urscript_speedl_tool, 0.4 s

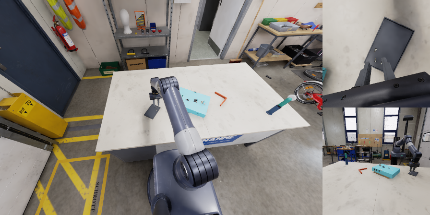R -45 787 605, 1 96 -27, -97 -5 -22, 28. Base. Head -6 54. Camera 842, 0 81 59, 100 0 0

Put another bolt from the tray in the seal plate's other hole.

speedl(in_tool([-0.006, 0.012, 0.007, 0.17, -0.18, -0.94]), a=5)
rq_move(190)
set_base([0.000, 0.000, 0.000])
set_head([0.00, 0.00])
